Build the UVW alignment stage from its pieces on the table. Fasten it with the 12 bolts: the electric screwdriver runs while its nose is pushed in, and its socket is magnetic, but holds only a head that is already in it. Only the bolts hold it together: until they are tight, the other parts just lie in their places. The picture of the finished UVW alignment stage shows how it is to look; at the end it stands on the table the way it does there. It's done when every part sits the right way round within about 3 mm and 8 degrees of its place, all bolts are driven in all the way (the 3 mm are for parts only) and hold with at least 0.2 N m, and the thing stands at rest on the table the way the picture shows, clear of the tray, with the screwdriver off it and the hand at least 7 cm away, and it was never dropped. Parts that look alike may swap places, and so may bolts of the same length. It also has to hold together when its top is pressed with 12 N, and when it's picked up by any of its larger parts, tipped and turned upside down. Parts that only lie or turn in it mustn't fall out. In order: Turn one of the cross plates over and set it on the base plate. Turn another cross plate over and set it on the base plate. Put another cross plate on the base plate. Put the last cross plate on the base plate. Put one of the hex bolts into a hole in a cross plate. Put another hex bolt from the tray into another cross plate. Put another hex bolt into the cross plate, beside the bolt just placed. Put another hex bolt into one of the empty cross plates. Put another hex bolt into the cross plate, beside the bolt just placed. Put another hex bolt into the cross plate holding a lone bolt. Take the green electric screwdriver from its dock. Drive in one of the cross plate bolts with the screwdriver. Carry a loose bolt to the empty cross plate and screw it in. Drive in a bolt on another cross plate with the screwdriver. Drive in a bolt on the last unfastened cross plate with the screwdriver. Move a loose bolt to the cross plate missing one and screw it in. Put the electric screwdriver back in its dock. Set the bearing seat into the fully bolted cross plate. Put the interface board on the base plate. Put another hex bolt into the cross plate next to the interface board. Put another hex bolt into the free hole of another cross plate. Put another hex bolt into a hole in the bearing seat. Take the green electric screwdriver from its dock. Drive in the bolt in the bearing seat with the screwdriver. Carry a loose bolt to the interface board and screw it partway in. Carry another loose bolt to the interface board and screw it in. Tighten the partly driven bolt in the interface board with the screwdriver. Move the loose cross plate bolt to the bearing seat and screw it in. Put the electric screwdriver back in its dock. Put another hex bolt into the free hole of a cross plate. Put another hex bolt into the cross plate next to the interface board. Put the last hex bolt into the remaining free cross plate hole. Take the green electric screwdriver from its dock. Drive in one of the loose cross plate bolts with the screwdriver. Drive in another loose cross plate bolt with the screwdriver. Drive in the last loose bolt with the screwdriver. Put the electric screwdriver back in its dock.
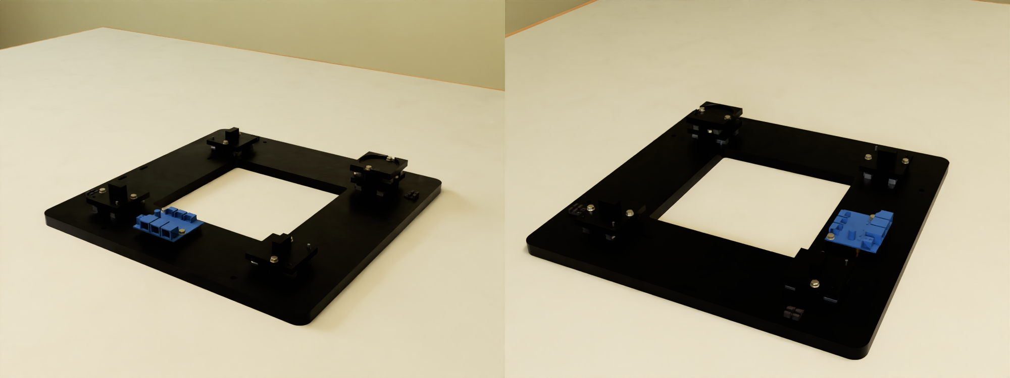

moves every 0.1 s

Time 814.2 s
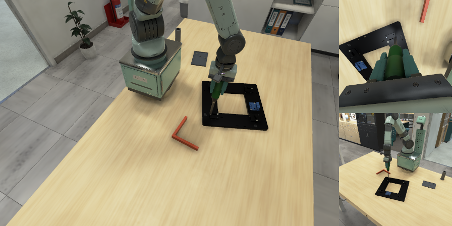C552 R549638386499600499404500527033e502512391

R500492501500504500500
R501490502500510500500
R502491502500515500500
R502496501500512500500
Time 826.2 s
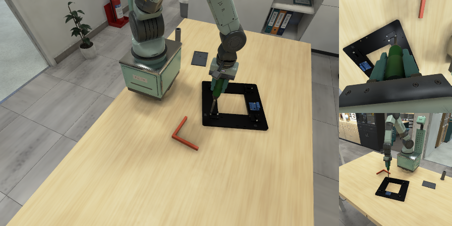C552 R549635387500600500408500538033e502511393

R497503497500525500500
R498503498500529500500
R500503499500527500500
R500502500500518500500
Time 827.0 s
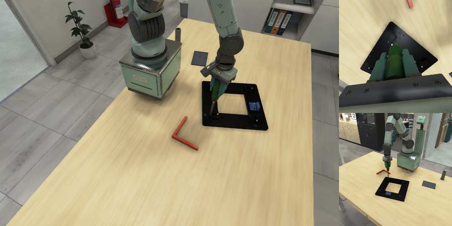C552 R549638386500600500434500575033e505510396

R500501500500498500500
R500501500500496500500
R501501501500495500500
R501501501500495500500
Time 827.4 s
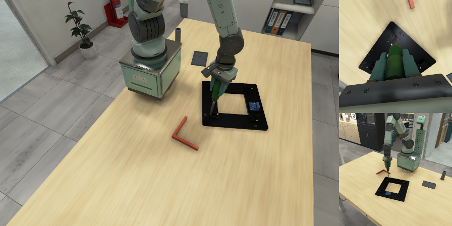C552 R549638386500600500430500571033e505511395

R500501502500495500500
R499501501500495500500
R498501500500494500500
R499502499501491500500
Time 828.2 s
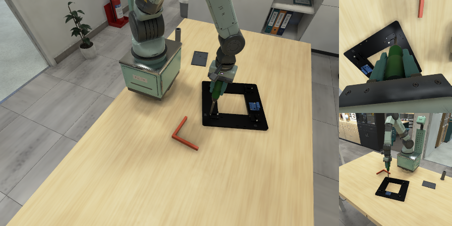C552 R549638386500600500408500539033e503512391

R500501500500494500500
hold
hold
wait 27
R500495501500503500500
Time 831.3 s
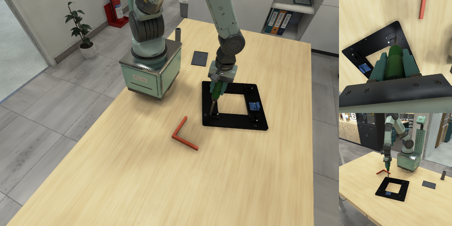C552 R549638386500600500407500537033e503512391

R501488502500506500500
R502489502500508500500
R502495501500508500500
R502500501500506500500
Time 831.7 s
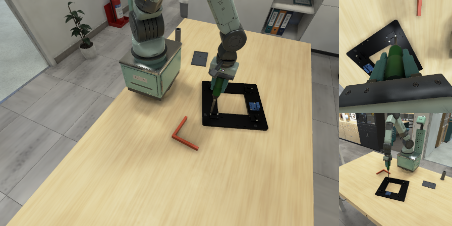C552 R549635387500600500411500546033e502510394

R501500501
hold
hold
hold
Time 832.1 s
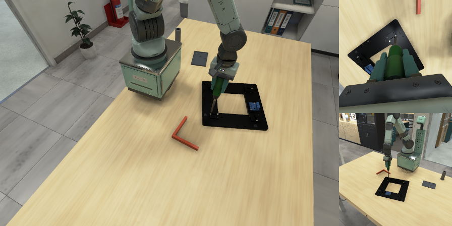C552 R550635387500600500412500548033e502510394

hold
hold
hold
hold
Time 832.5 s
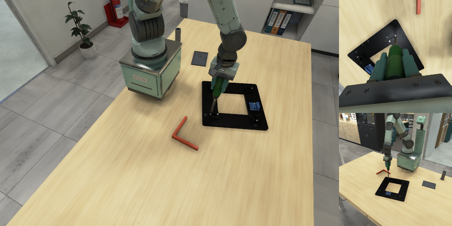C552 R550635387500600500412500548033e502510394

hold
hold
hold
hold
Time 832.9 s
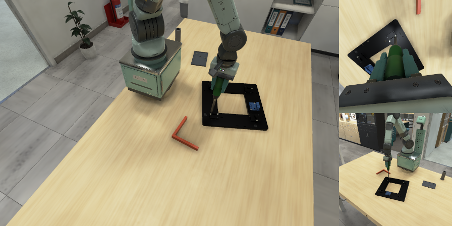C552 R550635387500600500412500548033e502510394

hold
hold
hold
hold
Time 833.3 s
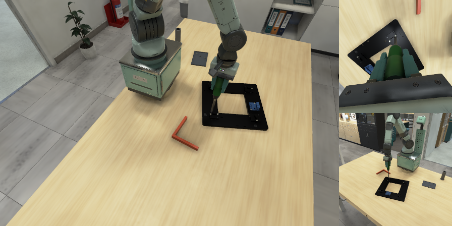C552 R550635387500600500412500548033e502510394

hold
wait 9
R499500499500505500500
R498502498500516500500
R498503498500521500500
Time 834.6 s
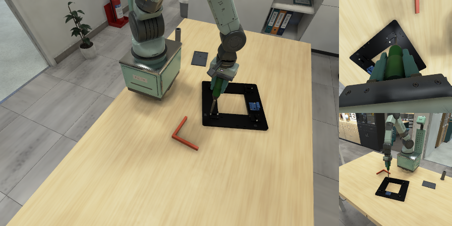C552 R549635387500600500418500557033e503510394

R498505499500516500500
R499505499500509500500
R500503500
R500501500
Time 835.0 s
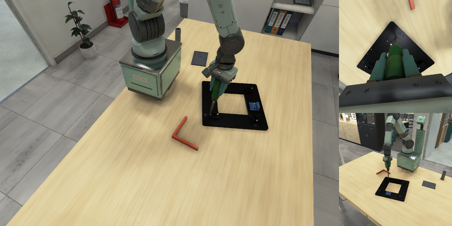C552 R549638386500600500428500569033e505511394

R500500500500498500500
R500501500500497500500
R500500500500496500500
R499501500500496500500
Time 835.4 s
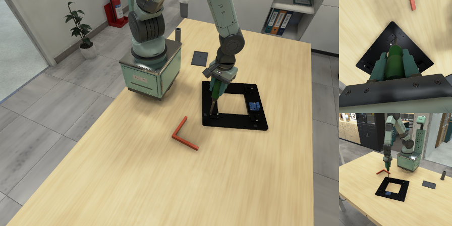C552 R549638386499600500425500567033e505511394

R500501499500495500500
R500501499500495500500
R501501499500496500500
R501501500500494500500
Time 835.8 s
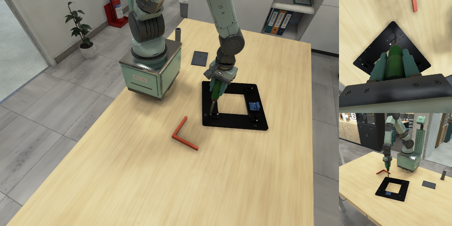C552 R549638386499600500421500562033e504511393

R501501500500490500500
R500502500500483500500
R500502500500475499500
R500502500500476499500
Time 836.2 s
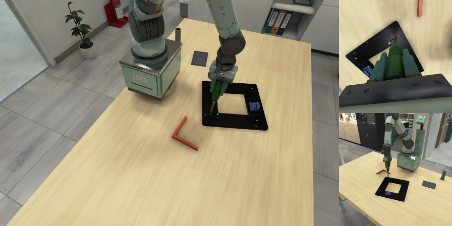C552 R549638386500600500409500541033e503512392

R500501500500485500500
hold
hold
hold
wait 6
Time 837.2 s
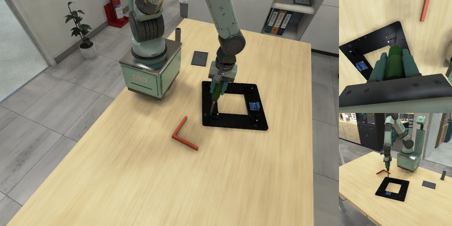C552 R549638386500600500404500529033e502512390

hold
hold
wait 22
R500498500500502500500
R500493501500504500500
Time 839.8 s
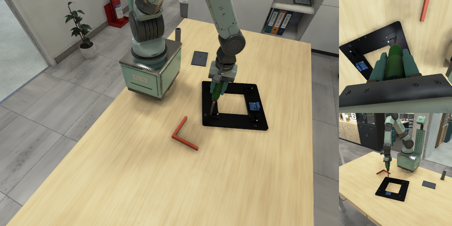C552 R549637386500600500405500530033e502512391

R501490502500508500500
R502489503500513500500
R502494502500512500500
R501500501500508500500
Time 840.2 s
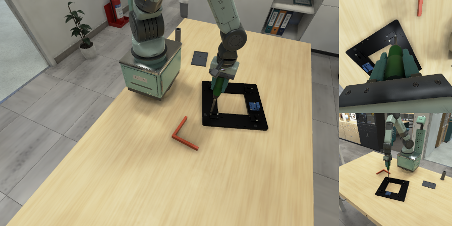C552 R550634387500600500410500544033e501510394

R500503501500504500500
hold
hold
hold
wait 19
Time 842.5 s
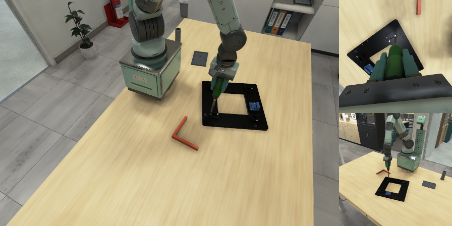C552 R550635387500600500412500547033e502510394

R499499499500507500500
R498500497500518500500
R499501497500525500500
R500502499500526500500
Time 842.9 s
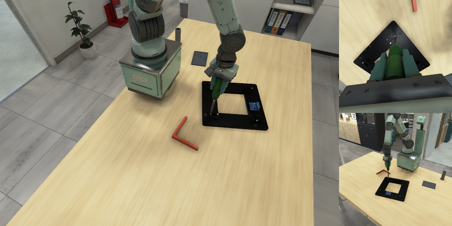C552 R549636386500600500424500565033e503510395

R500503500500521500500
R500504500500514500500
R500504499500507500500
R500503499
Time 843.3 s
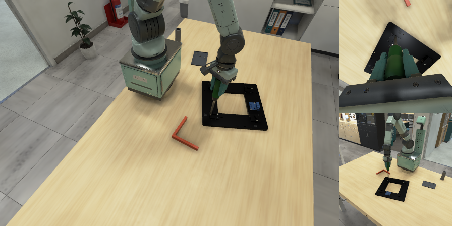C552 R549637386500600500441500581033e505510396

R500501500
R500500501500498500500
R500500501500497500500
R500500501500496500500
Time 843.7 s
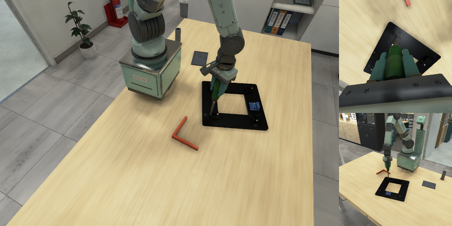C552 R549638386499600500439500580033e506511396

R499500500500495500500
R499501499500495500500
R499501499500496500500
R500501499500496500500
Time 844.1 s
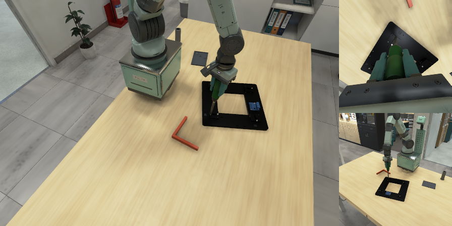C552 R549638386500600500434500575033e505511395

R500501499500493500500
R500501500500489500500
R500501500500481500500
R500501500500473500500
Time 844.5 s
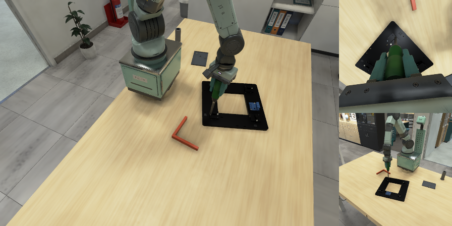C552 R549638386500600500422500563033e505511394

R500499500500477500500
R500499500
R500499500500498500500
hold
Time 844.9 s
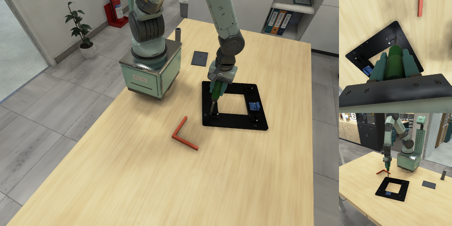C552 R549638386500600500411500545033e504512392

hold
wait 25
R500498500
R500492500
R500485503500499500500
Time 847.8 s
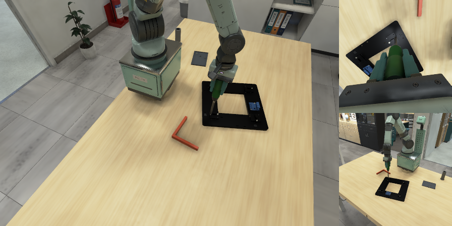C552 R549636386500600500411500545033e503511393

R502480517500495500500
R503478533500491500500
R504481545500487500500
R504488549500486500500
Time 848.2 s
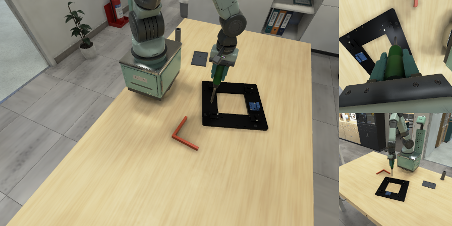C552 R550628401500600499405500532033e499506401

R505492552500485500500
R505494554500485500500e507497515
R505497555501485500500
R505500553501485500500
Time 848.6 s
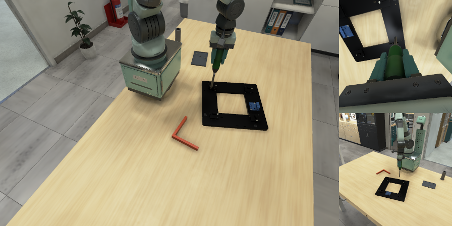C552 R553626424500600499401500510033e502504409

R505504546501487500500
R504507537500489500500
R503510522500494500500
R501511510
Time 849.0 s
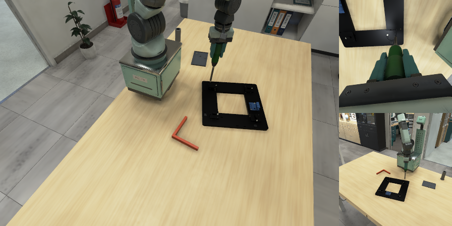C552 R555630437500600499400500497033e511506412

R500507501
hold
R501500500500499500500
hold
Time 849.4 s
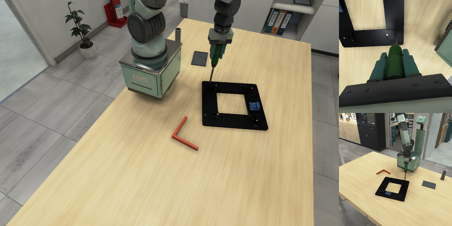C552 R555632437500600500400500496033e513507412

R500499500
hold
hold
hold
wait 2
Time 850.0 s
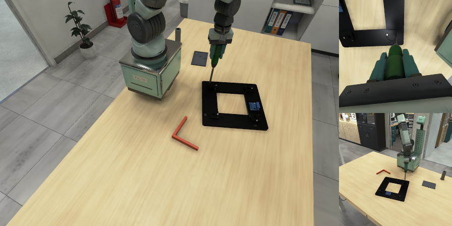C552 R555631437500600500400500496033e513507412

hold
hold
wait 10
R500500500
R500502500
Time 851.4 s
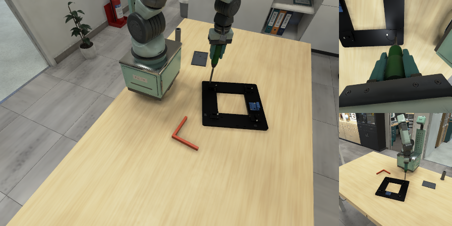C552 R555632437500600500400500496033e513507412

R500503500
R499502500
R499501500
R500502500
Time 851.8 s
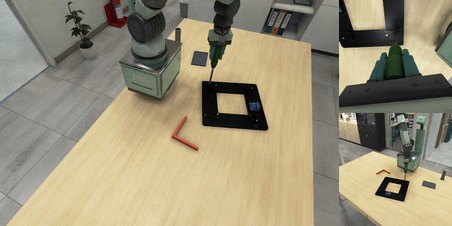C552 R554633437500600500400500496033e514508412

R500502500
R500501500
R500500500
hold
hold
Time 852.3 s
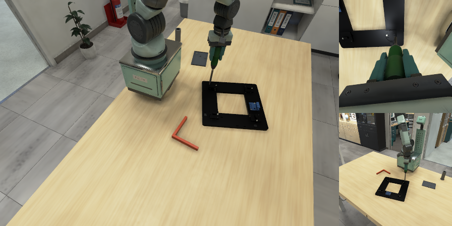C552 R554634437500600500400500496033e515508412

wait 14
R500500500
R500502500
R500503500
R500503500
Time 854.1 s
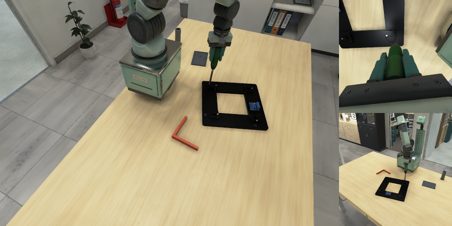C552 R554635437500600500400500496033e516509412

R500503500
R499503500
R499504500
R500505500
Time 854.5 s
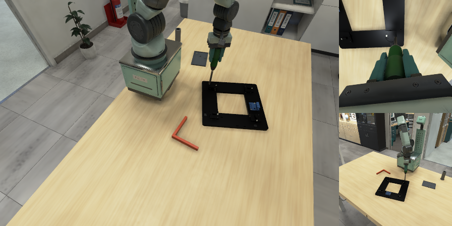C552 R554636437500600499400500496033e517509412

R500505500
hold
R499503499
hold
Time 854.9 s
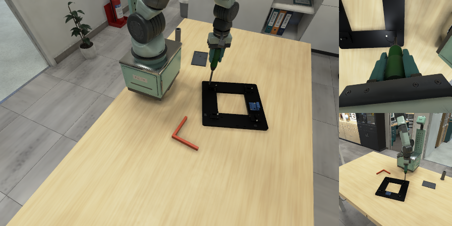C552 R554636437500600500400500496033e517510412

R499504500
hold
hold
hold
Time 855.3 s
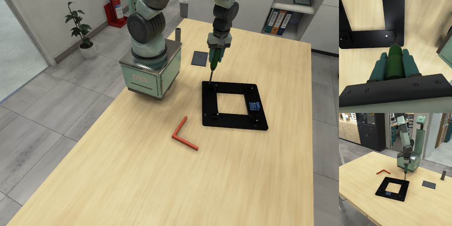C552 R554636437500600499400500496033e517510412

hold
R500504499
hold
hold
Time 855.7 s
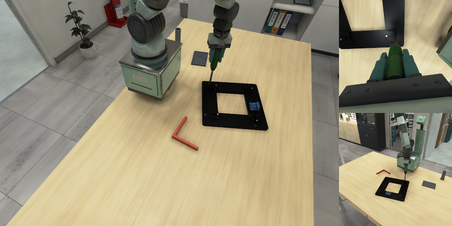C552 R555637437500600500400500496033e518510412

R500504500
hold
hold
hold
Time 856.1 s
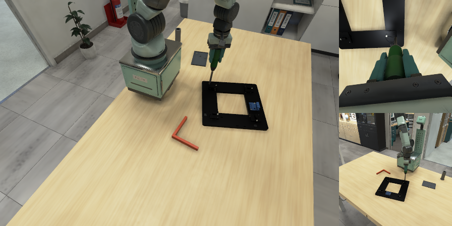C552 R555637437500600499400500496033e518510412

hold
R499504500
hold
hold
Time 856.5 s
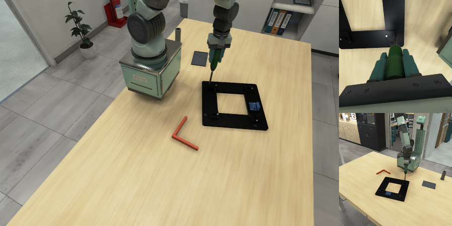C552 R554637437500600499400500496033e518510412

hold
R499504500
hold
hold
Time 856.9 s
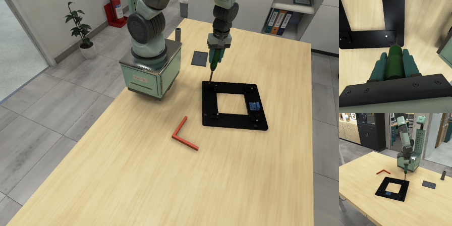C552 R554637437500600499400500496033e518510412

hold
R499504500
hold
R500504500
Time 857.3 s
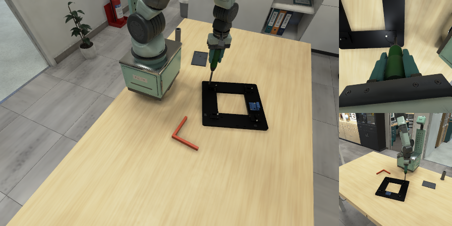C552 R554637437500600499400500496033e518510412

hold
hold
hold
R499504499
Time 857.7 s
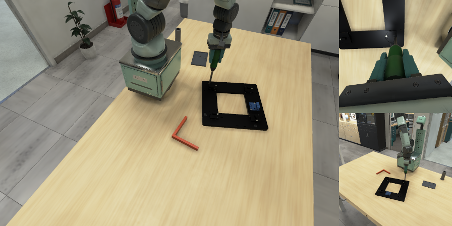C552 R554637437500600499400500496033e518510412

hold
hold
hold
hold
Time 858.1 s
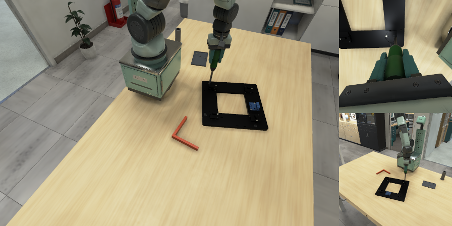C552 R554637437500600500400500495033e518510412

hold
hold
R500503500500501500500
hold
